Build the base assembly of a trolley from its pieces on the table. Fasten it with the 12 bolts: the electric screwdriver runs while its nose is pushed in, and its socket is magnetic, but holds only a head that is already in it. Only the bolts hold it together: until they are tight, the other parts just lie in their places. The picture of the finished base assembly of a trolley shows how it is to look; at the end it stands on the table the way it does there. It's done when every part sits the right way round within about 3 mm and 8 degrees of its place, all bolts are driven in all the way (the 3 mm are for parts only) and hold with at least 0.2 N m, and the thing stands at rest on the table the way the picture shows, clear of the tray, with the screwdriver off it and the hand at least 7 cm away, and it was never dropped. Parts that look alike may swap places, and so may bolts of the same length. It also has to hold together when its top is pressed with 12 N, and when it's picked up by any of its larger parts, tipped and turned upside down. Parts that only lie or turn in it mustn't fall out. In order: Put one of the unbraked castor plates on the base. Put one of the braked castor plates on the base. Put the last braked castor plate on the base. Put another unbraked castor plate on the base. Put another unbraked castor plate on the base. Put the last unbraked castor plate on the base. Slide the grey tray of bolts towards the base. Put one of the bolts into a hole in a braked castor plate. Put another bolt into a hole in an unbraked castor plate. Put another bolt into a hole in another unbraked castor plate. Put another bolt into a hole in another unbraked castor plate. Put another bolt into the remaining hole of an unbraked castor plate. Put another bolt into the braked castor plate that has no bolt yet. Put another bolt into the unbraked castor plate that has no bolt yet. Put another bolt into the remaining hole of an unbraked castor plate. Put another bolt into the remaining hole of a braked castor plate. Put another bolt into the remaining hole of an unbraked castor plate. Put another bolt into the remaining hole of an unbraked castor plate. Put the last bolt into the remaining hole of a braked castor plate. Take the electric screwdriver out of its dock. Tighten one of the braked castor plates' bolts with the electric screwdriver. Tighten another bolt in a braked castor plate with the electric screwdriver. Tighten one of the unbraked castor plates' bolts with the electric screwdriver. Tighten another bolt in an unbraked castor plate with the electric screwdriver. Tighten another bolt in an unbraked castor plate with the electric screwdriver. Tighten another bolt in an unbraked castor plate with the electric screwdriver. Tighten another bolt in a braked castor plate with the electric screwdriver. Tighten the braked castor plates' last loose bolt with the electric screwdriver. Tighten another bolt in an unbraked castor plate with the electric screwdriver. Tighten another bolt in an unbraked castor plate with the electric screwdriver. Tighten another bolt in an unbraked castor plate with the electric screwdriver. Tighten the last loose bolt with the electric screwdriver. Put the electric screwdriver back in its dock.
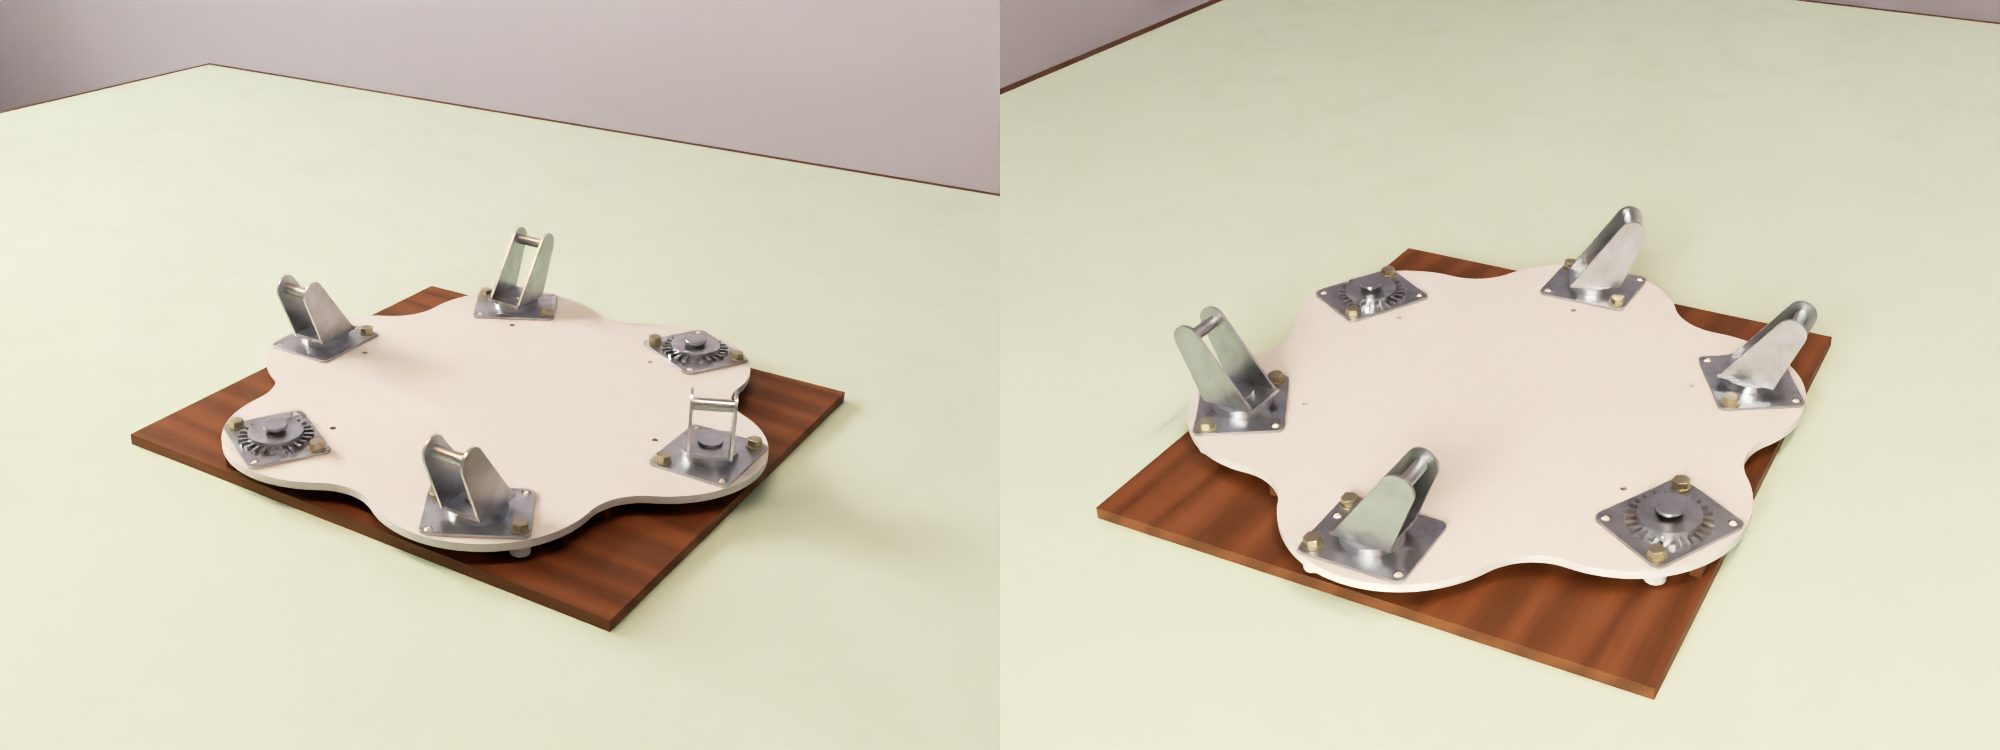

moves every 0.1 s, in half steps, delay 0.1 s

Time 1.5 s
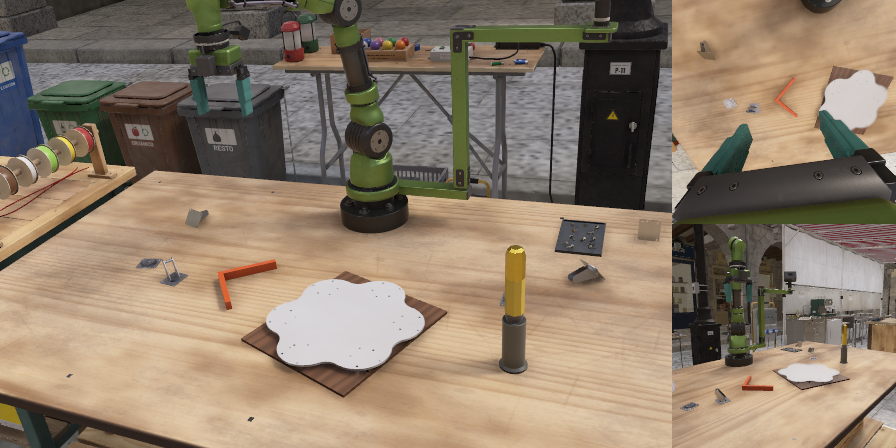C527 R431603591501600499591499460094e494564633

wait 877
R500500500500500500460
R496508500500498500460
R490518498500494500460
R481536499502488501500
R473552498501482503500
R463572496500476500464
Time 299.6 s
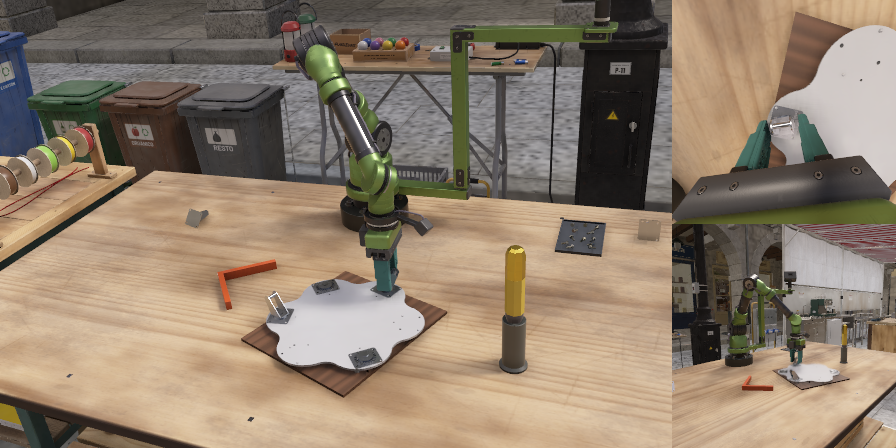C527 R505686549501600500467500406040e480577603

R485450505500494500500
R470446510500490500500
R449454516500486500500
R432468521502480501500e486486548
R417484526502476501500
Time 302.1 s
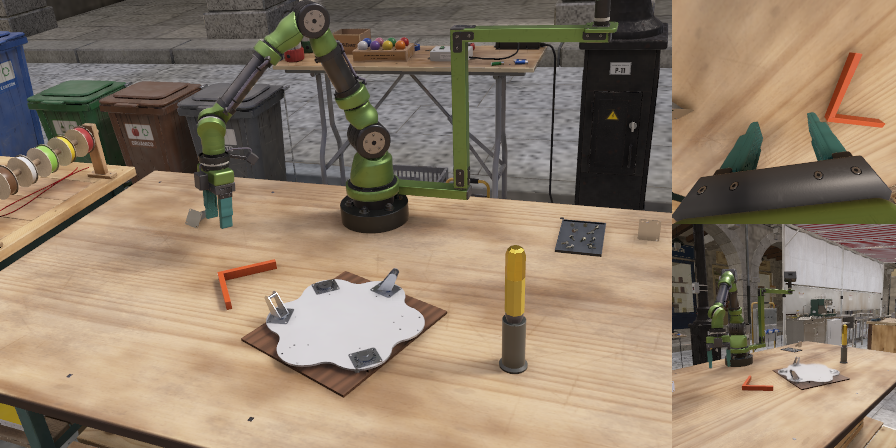C527 R410672612489599491560499420064e476569633

R447500591494478509500e475510509
R452500591493478508500e470512510
R456500590493480508500e468514511
R459506589492486510500e463518513
R461514584489490511500e457522516
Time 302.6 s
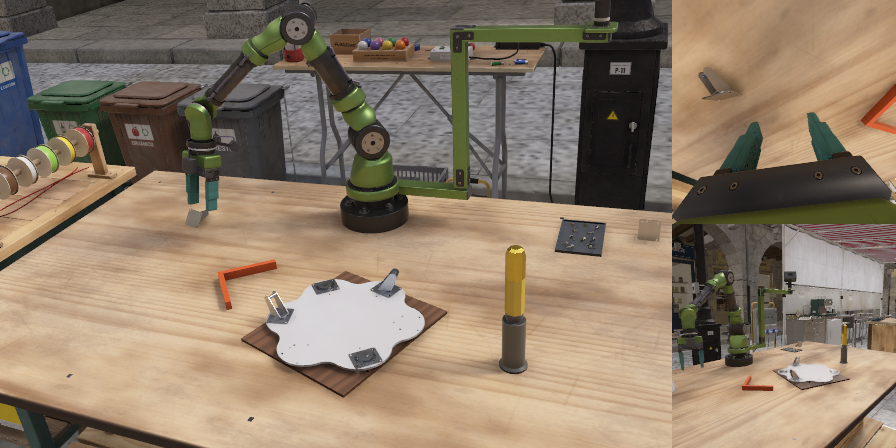C527 R397672636484597481574499433064e467572636

R461526573487494512500e451528515
R461534560487496512500e449534516
R469540541489498511500e452534513
R476540527492500510500
R486530514e473522502
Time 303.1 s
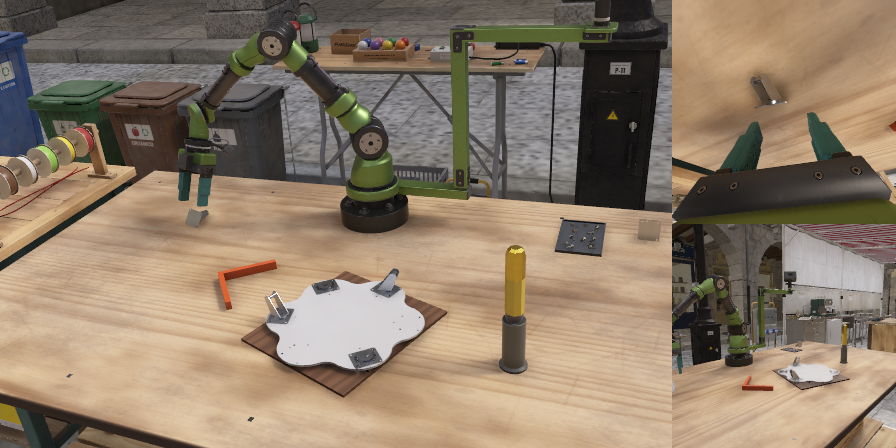C527 R387681652476592470577499436064e455581641

R494518504
R498508499
R499502502499500502500
hold
hold
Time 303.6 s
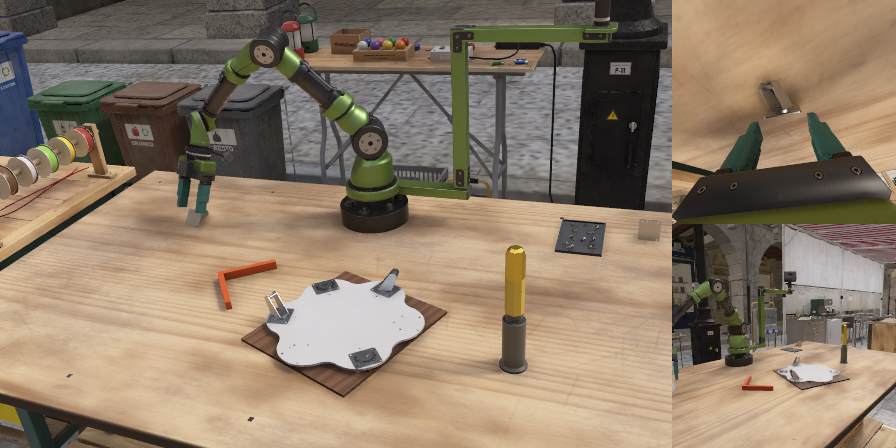C527 R386684654474591469577500436064e453582640

hold
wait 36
R500504500e494506489
R500510500
R499514497e489510489
R498514499
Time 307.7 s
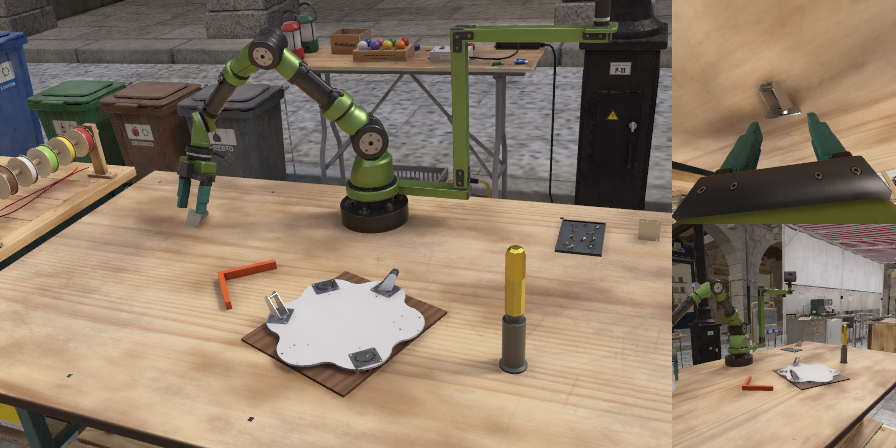C527 R386685654474591469577500436064e451584639

R499510497e491510490
R500506500
hold
hold
R500500500500500500497
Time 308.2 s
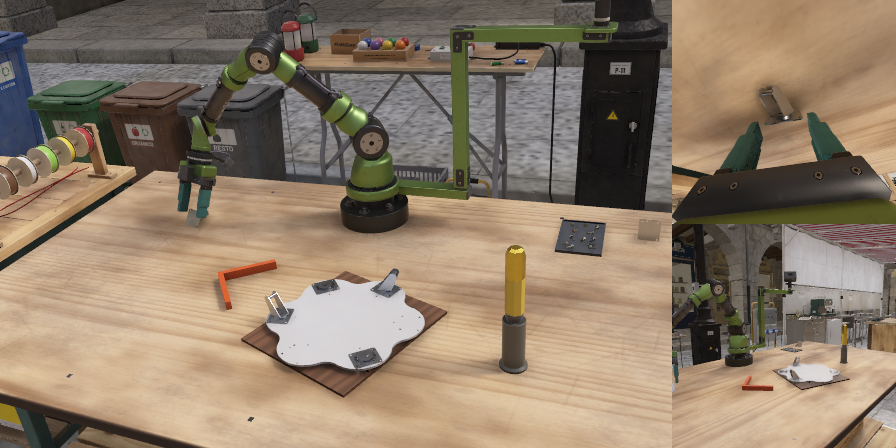C527 R386687653474591469577500436064e450585637

hold
hold
R500500500500500500497
R500500500500500500497
R500500500500500500497
R500500500500500500497
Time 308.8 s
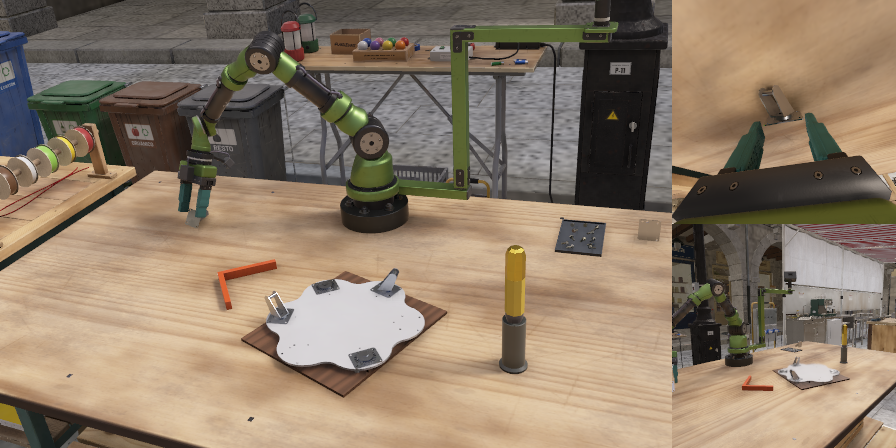C527 R386687653474591469577500436056e450585637

R500500500500500500497
R500500500500500500497
R500500500500500500497
R500500500500500500497
R500500500500500500497
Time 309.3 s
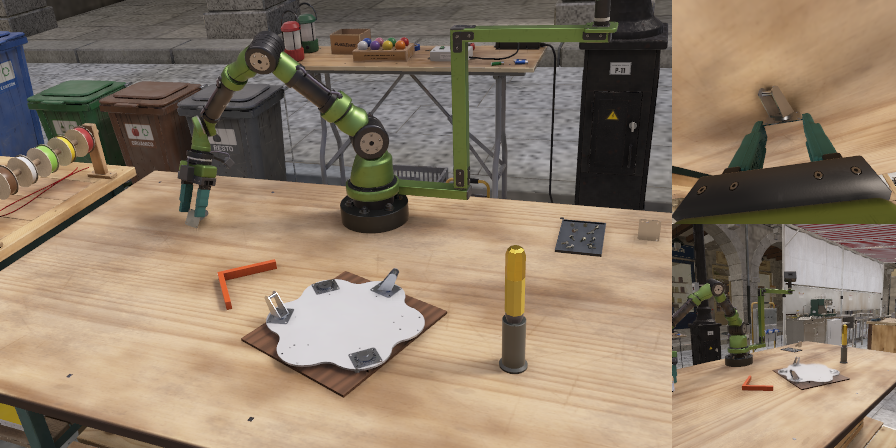C527 R386687653474591469577500436051e450585637

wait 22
R500498500501500498500e497504490
R500496500
R499494497509500493500
R495494496519500484500
R490496492528500477500e487522439
R491496490535500471500
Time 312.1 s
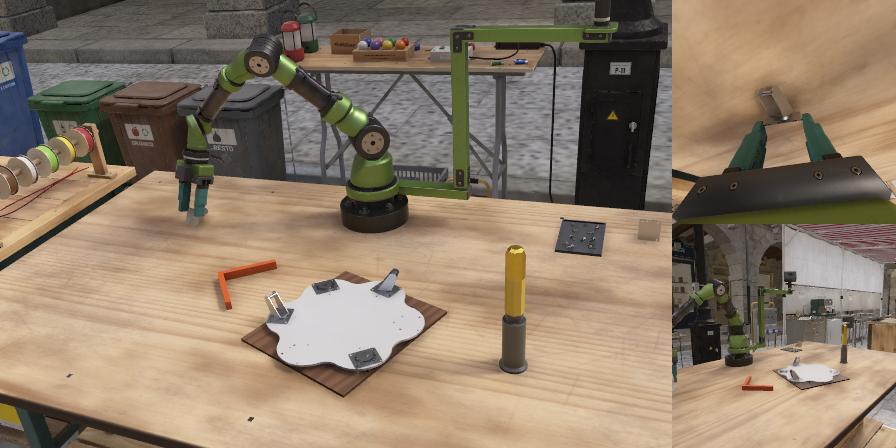C527 R385686653482596478577500436051e448587629

R492496488538500468500
R491498490541500467500
R491502490541500467500
R490504492541500467500
R490506492540500468500
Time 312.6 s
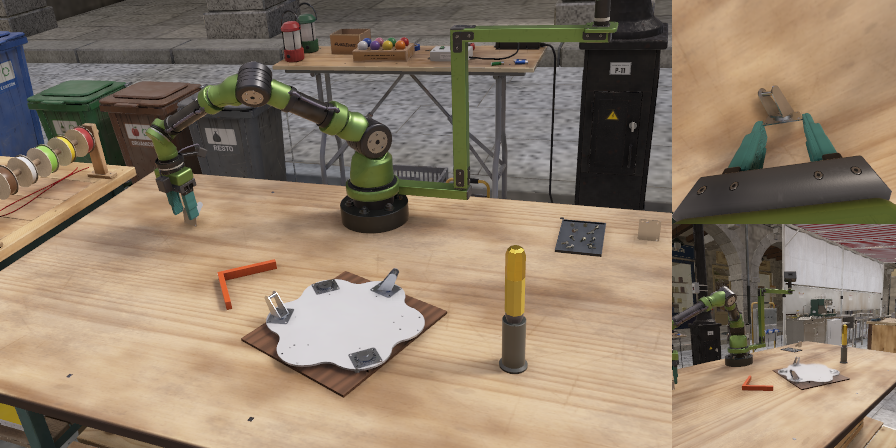C527 R383686650512598514577500436051e442602613

R492508493538500468500
R494506493532500474500
R495504496522500483500
R496500499510500491500
R500500500504500495500
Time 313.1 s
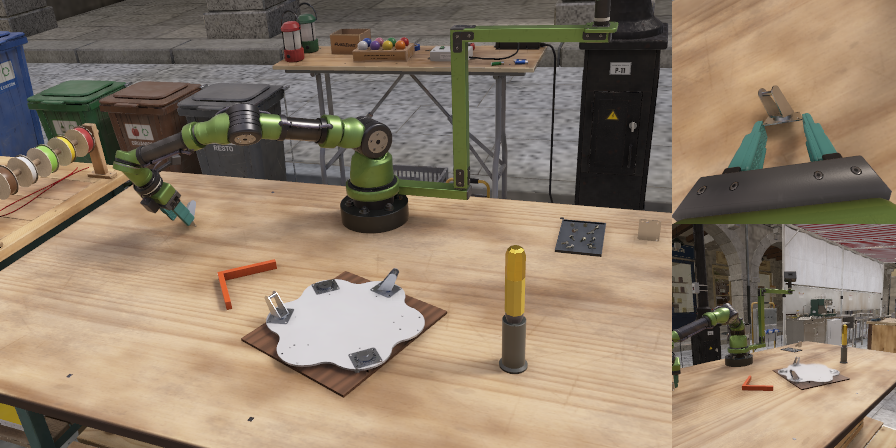C527 R381687648533585540577500436051e435618610

R500500500
R500500500500500500500
hold
hold
hold
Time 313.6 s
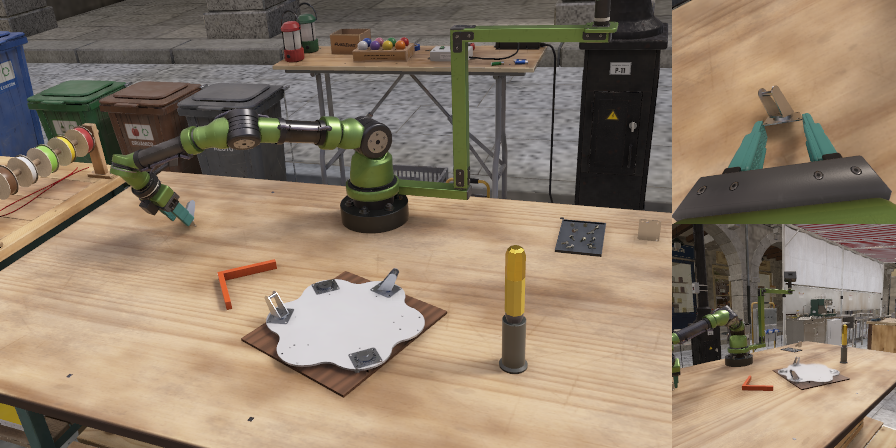C527 R381687648534585540577500436051e435619611

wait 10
R500502500
R500504500
R499508497497500501500
R495512491493500506500
R490514487489500511500e504496495
R487518484484500513500
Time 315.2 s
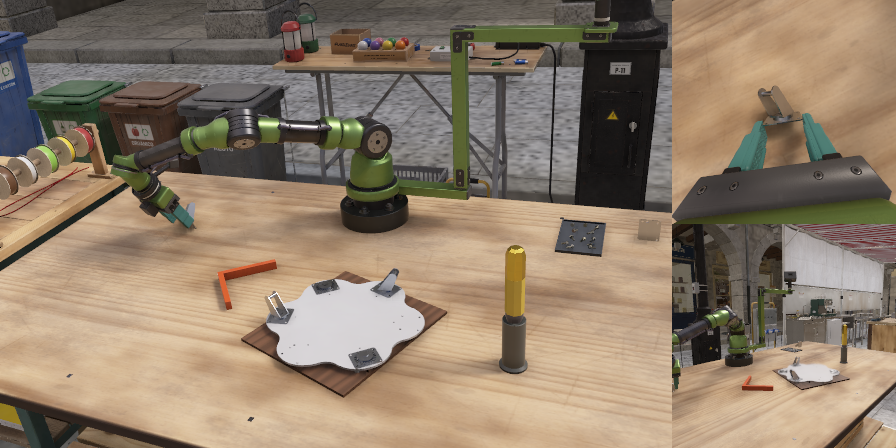C527 R380689647532587538577500436051e435618610

R489520485482500514500
R490518487478500517500
R490514492480500518500
R494508493483500515500
R495504496489500511500
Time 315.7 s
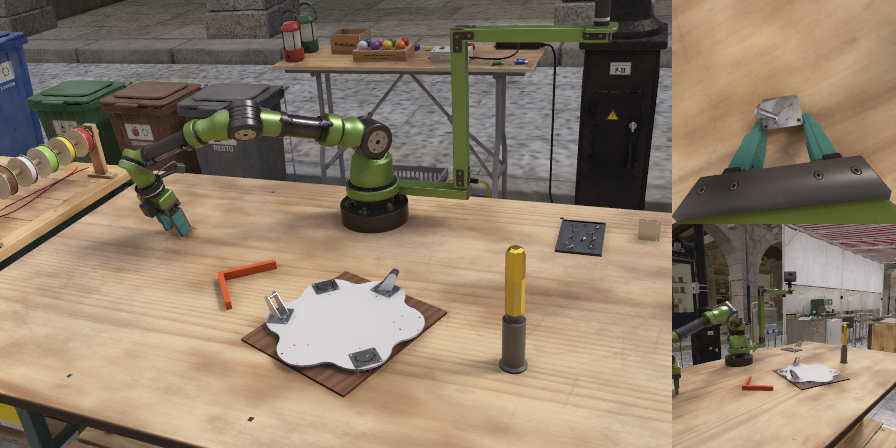C527 R377694643519596522577500436051e437612611

hold
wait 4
R500498500500500500497
hold
hold
hold
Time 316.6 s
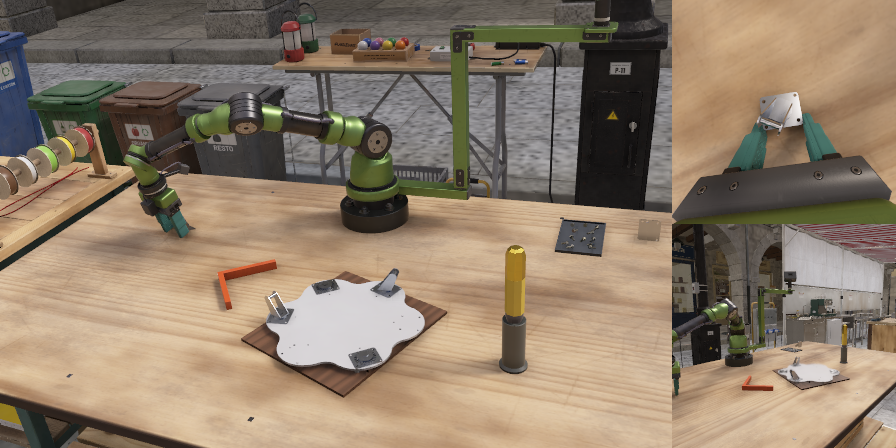C527 R377694643515597519577500436051e438611611

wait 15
R500500500500500500513
hold
hold
R502500501
hold
hold
hold
R501500498
R501500498498502499500
